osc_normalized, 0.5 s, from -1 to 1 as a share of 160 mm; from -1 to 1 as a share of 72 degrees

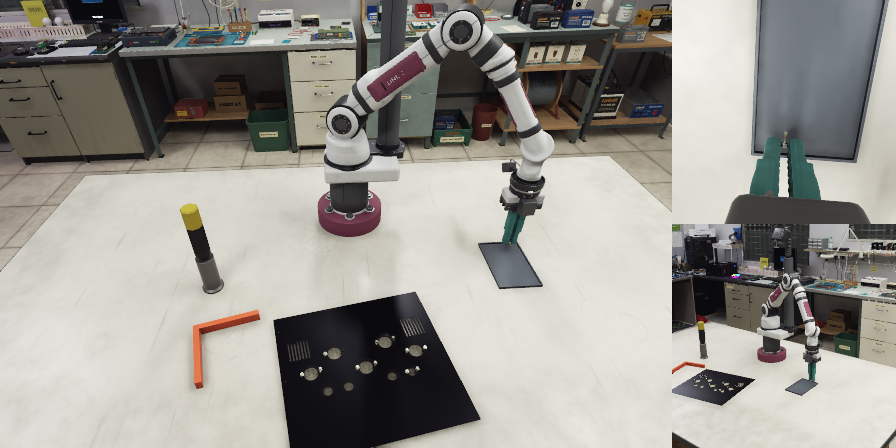R 145 380 29, 0 0 -100, 1 -100 0, 6. Camera 883 -28 675, -78 -1 -62, 2 100 -3

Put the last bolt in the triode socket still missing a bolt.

[0.493, -0.089, -0.028, -0.003, 0.000, -0.155, 1.00]
